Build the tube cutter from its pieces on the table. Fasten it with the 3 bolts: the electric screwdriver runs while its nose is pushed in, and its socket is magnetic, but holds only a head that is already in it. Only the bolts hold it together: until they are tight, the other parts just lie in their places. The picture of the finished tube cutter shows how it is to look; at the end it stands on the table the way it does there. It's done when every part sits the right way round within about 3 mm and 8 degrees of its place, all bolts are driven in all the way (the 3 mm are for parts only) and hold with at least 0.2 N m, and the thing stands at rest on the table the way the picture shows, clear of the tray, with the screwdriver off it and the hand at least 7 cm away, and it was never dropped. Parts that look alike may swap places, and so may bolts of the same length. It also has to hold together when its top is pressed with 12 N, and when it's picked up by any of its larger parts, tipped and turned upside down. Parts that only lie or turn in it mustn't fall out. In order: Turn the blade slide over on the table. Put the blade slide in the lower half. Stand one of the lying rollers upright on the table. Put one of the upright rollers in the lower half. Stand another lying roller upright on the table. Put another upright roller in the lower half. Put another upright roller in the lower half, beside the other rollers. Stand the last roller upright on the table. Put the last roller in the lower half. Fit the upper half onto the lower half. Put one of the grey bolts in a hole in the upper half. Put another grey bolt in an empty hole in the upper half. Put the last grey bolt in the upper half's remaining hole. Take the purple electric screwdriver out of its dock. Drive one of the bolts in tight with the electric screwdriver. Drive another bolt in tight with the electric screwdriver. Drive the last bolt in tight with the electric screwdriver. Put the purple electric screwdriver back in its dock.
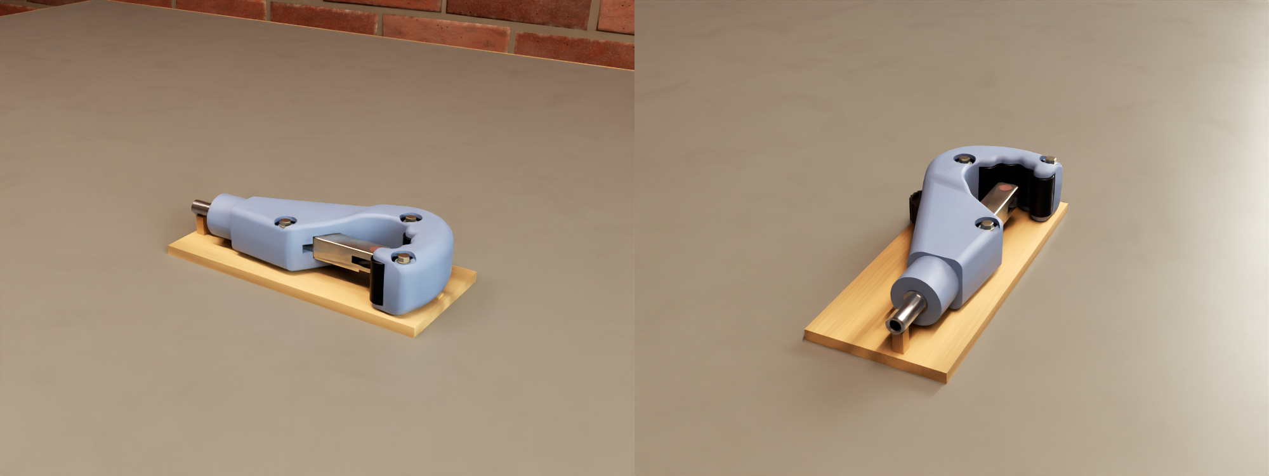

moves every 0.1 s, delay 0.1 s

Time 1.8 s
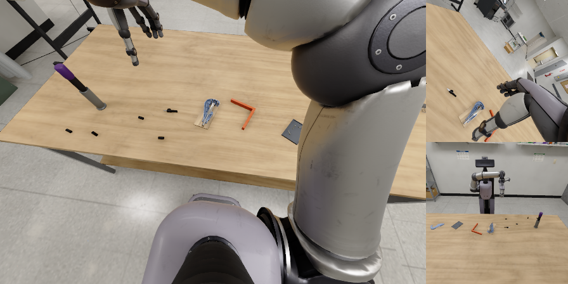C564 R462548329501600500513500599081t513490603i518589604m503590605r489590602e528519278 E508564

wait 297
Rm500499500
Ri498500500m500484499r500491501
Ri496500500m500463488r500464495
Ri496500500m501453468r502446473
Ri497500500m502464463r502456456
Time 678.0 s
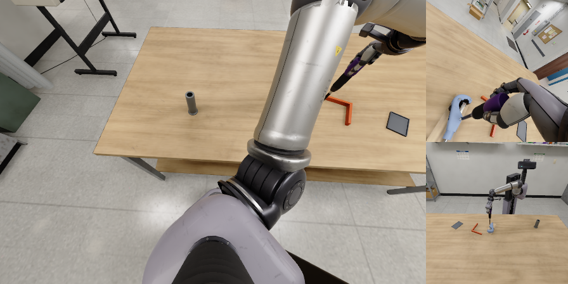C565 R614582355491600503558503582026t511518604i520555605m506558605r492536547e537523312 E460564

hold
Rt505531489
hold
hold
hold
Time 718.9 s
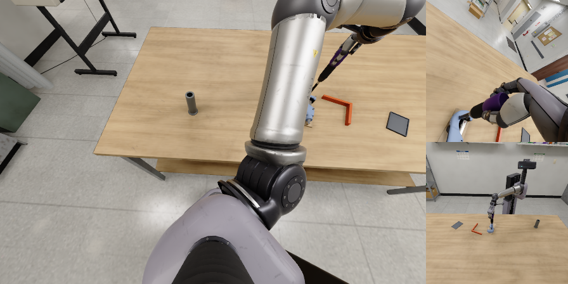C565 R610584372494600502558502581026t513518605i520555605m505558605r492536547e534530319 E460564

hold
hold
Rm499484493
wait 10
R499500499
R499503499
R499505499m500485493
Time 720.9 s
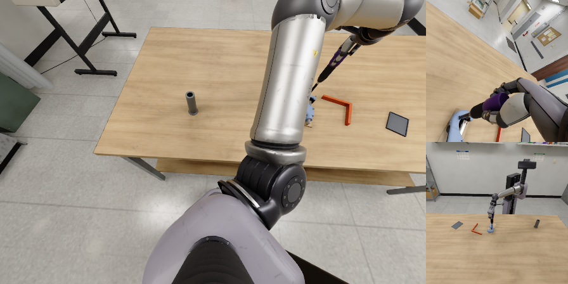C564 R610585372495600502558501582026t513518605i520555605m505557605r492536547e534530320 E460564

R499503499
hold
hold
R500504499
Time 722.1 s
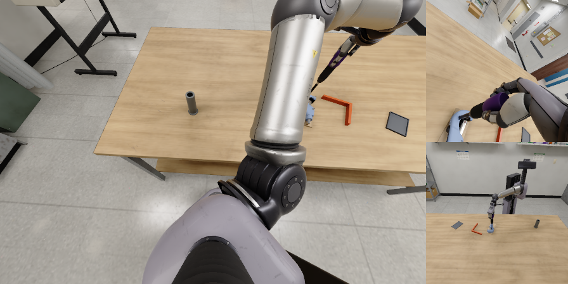C564 R610586372495600503558501581026t513518605i520555605m505557605r492536547e534531320 E460564

Rm500485494
hold
R500503500
hold
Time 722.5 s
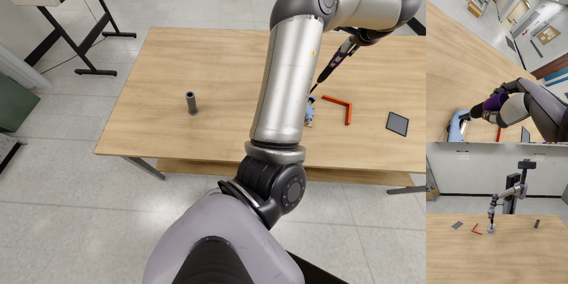C564 R610586372495600502559501581026t513518605i520555605m505557605r492536547e534531320 E460564

hold
R500504499
hold
R499504499500501500500
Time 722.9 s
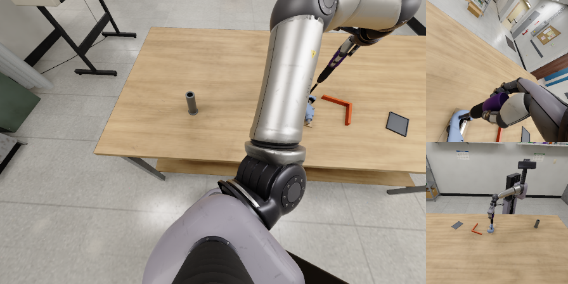C564 R610586372495600502559501581026t513518605i520555605m505557605r492536547e534531320 E460564

R499503499
R499503499
Rt502531489
R500504499
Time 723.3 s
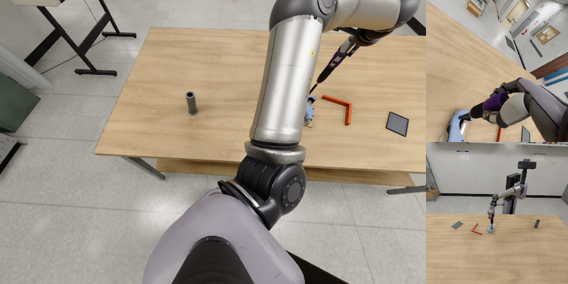C564 R610586372495600502560501580026t513518605i520555605m505558605r492536547e534531320 E460564

hold
hold
hold
hold
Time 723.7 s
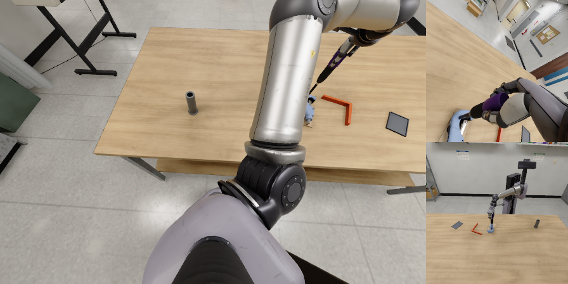C564 R610586372495600502560501580026t513518605i520555605m505558605r492536547e534531320 E460564

hold
R500504499
hold
R500504499500501500500
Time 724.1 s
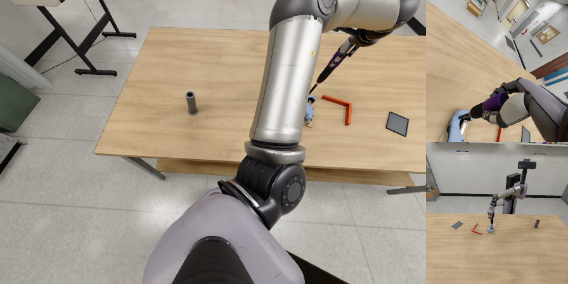C564 R610586372495600502560501580026t513518605i520555605m505558605r492536547e534531320 E460564

hold
hold
hold
hold
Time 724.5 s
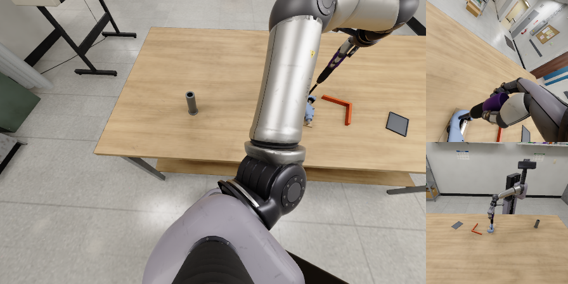C564 R610586372495600503560501580026t513518605i520555605m505558605r492536547e534531320 E460564

hold
R499504499
hold
hold
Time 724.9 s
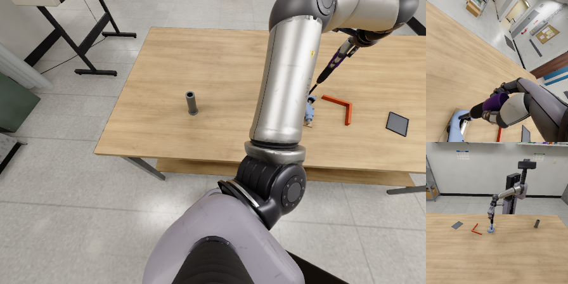C564 R610587372495600503560501580026t513518605i520555605m505558605r492536547e534531320 E460564

hold
hold
hold
R500503499500501500500
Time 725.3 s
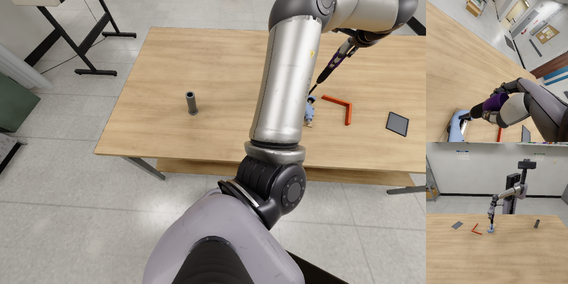C564 R610587372495600503560501580026t513518605i520555605m505558605r492536547e533531320 E460564

hold
R500504499t501531489
hold
Rt503531489
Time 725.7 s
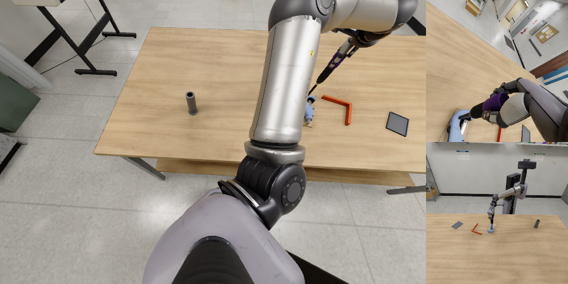C564 R610587372495600503561501580026t509517604i520554605m506557605r492537547e533531320 E460564

R500499500t509533489i498489496m499486494
Rt508533488
hold
Ri497487495
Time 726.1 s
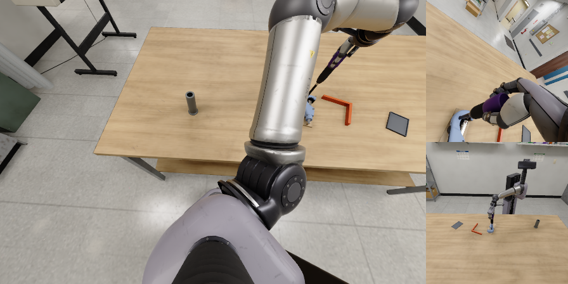C565 R610586372495600503561501580026t512517604i521554605m506557605r492536547e533531320 E460564

Rt505532489
R500501499500500500500
Ri497486495
hold
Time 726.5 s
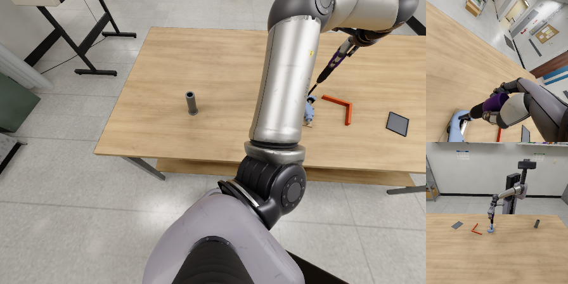C565 R610586372495600503561501580026t512517604i520555605m506557605r492536547e533531320 E460564

hold
hold
hold
hold
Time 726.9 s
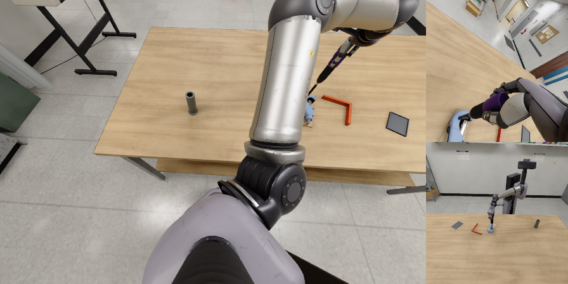C565 R610586372495600503561501580026t512517604i520555605m506557605r492536547e533531320 E460564

hold
hold
hold
Rt505532489
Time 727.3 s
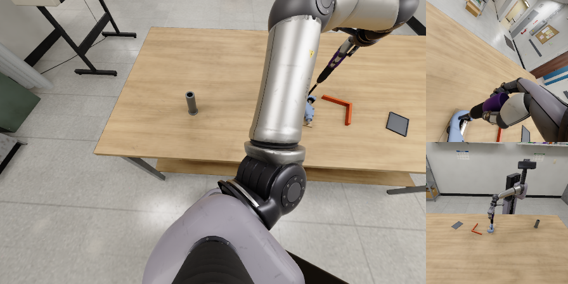C565 R610586372495600503561501580026t512517604i520555605m506557605r492536547e533531320 E460564

hold
hold
hold
hold
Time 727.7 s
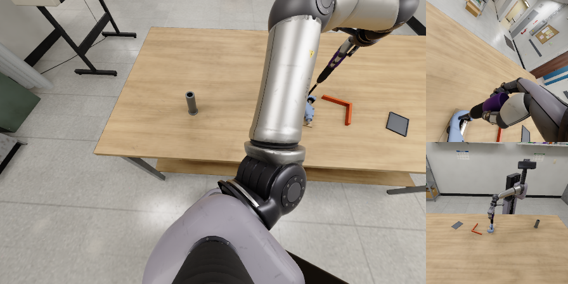C565 R610586372495600503561501580026t513517604i520555605m506557605r492536547e533531320 E460564

hold
hold
hold
hold
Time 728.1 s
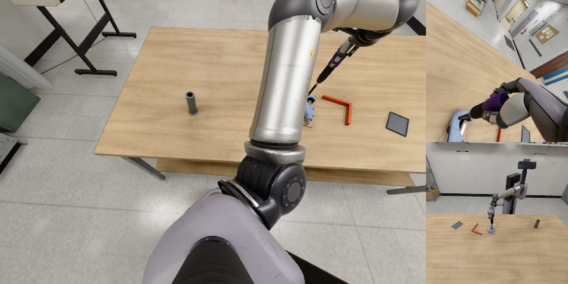C565 R610586372495600503561501580026t513517604i520555605m506557605r492536547e533531320 E460564

hold
hold
hold
hold
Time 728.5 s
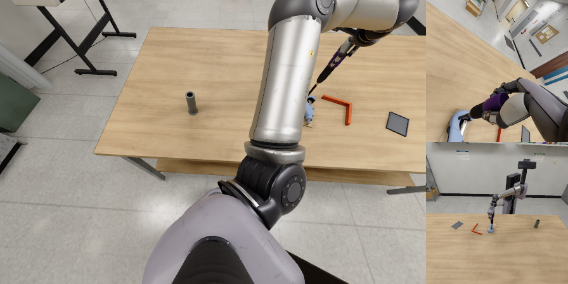C565 R610586372495600503561501580026t513517604i520555605m506557605r492536547e533531320 E460564

hold
hold
hold
hold
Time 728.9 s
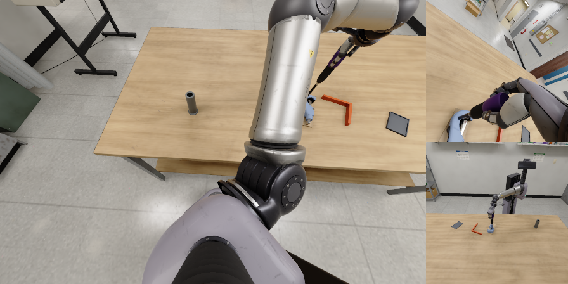C565 R610586372495600503561501580026t513517604i520555605m506557605r492536547e533531320 E460564

hold
hold
hold
hold
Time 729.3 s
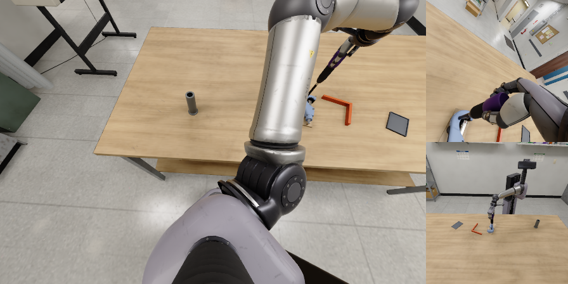C565 R610586372495600503561501580026t513517604i520555605m506557605r492536547e533531320 E460564

hold
hold
hold
R499500499
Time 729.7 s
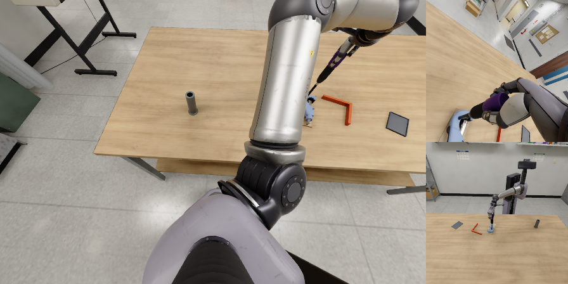C565 R610586372495600503561501580026t513517604i520555605m506557605r492536547e533531320 E460564

R499499499
R500496499
R500493499
R500489499
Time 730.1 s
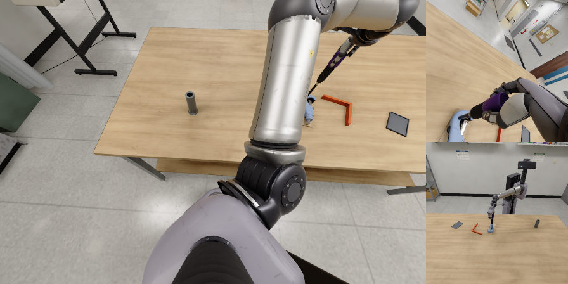C565 R610586372495600502561501580026t513517605i520555605m506557605r492536547e533531320 E460564

R499484499
R498480499
R499480499
R505485499
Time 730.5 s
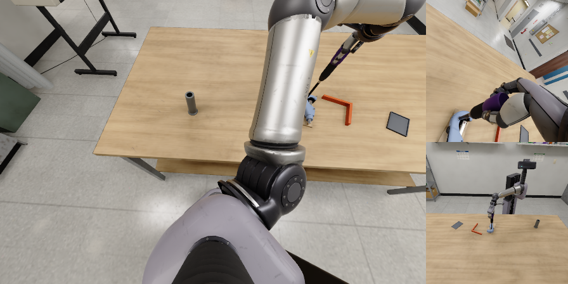C565 R610581372495600503561501579026t514518605i520555605m506557605r492536547e533530319 E460564

R512490500500499500500
R520495501500498500500
R524500501500498500500
R523504502500498500500
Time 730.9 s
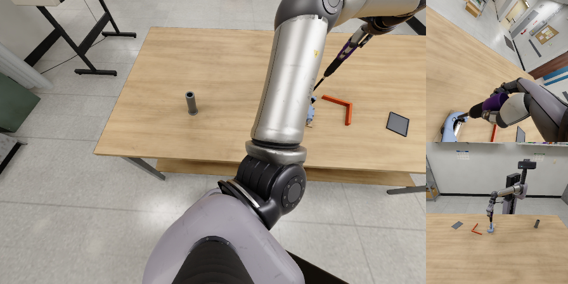C565 R616579372495600502559501581026t514518605i520555605m506557605r492536547e539532319 E460564

R520506502
R513505501500499500500
R506503500
hold
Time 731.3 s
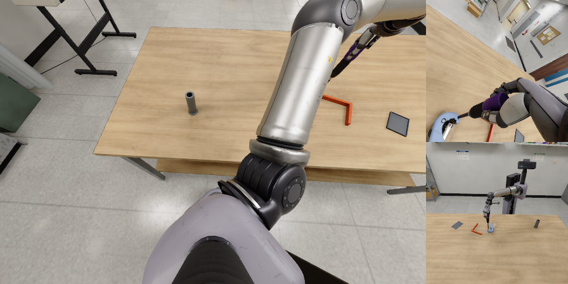C565 R621581373494600502558502581026t514518605i520555605m506557605r492536547e545535319 E460564

Rt502531489
hold
hold
hold
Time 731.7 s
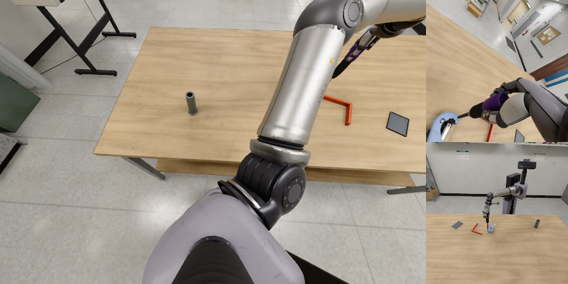C565 R621581373495600502558502581026t514518605i520555605m506557605r492536547e545535319 E460564

R499498499
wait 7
Rt502531489
hold
hold
hold
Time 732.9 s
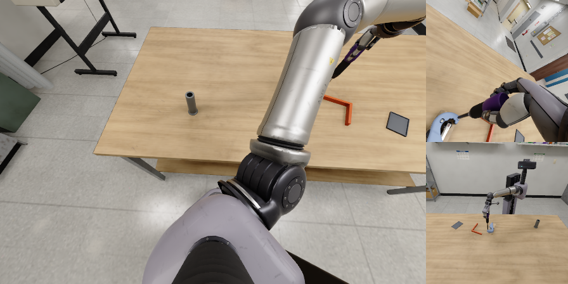C565 R621581373495600502558502581026t514518605i520555605m506557605r492536547e546535319 E460564

hold
Rt502531489
hold
hold
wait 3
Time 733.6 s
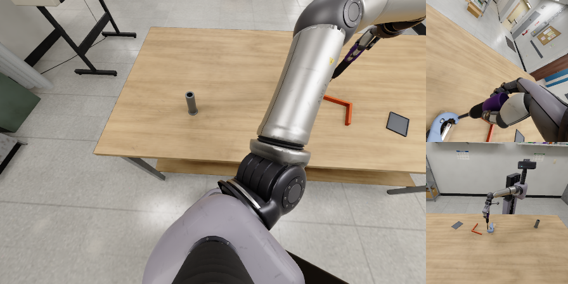C565 R621581373495600502558502581026t513518605i520555605m506558605r492536547e545535319 E460564

hold
hold
hold
hold
hold
Rt502531489
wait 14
Ri498486495
hold
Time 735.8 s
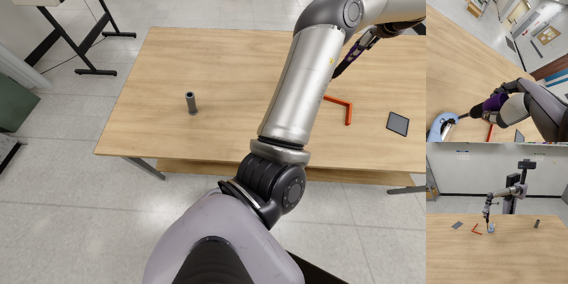C565 R621581373495600502558502581026t513518605i520555605m506558605r492536547e545535319 E460564

Rm499485493
hold
hold
hold
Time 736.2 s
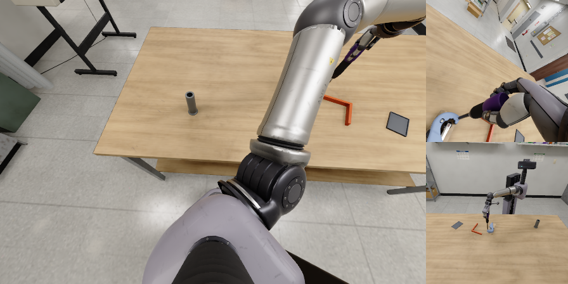C565 R621581373495600502558502581026t513518605i520555605m505558605r492536547e545535319 E460564

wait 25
R500498499
R501499499501499499500
R501501499
R500503498
R499503499500500500500
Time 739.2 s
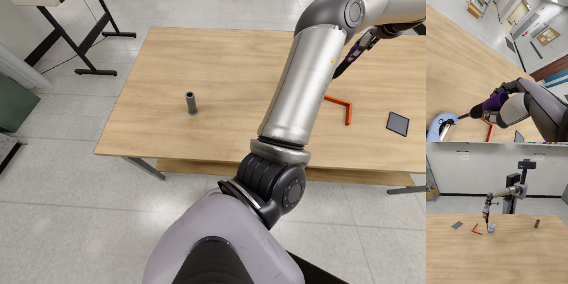C565 R622583373495600503557501582026t513518605i520555605m505558605r492536547e546535319 E460564

R499502499
R499501499
R499501499
hold
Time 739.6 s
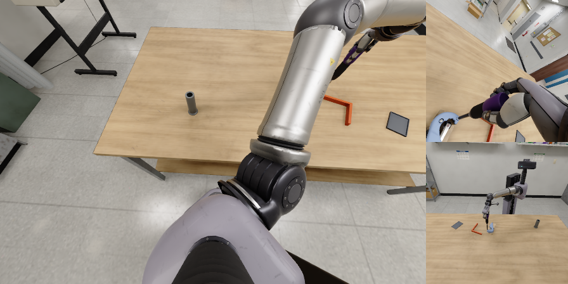C565 R622584373495600503558501582026t513518605i520555605m505558605r492536547e546535319 E460564

R499500499
hold
R499500499i498485495
R499498499
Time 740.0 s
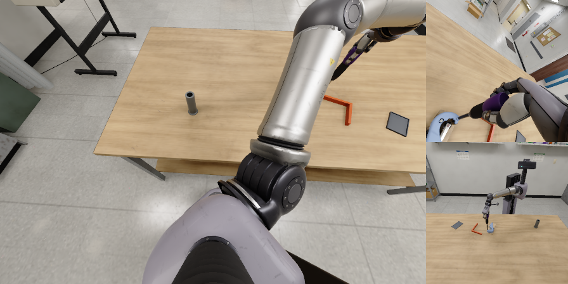C565 R622584373495600503558501582026t513518605i521555605m505558605r492536547e546535320 E460564

hold
Ri497486495
hold
hold
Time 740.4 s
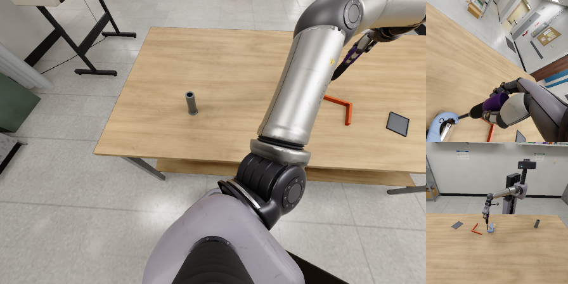C565 R622584373495600502558501582026t513518605i521555605m505558605r492536547e546535319 E460564

hold
hold
R499499499
hold
R499500499
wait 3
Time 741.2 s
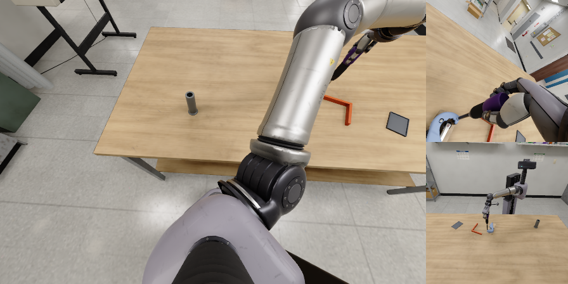C565 R622584373495600503558501582026t513518605i521555605m505558605r492536547e546535320 E460564

hold
Rm500485494
hold
hold
hold
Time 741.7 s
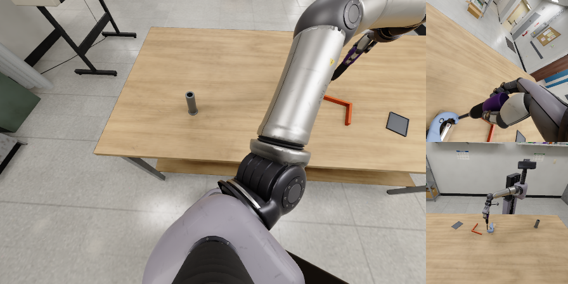C565 R622584373495600503558501582026t513518605i521555605m505558605r492536547e546535320 E460564

hold
R499501500
Rt503531489
R499502499i497485495
R499503499
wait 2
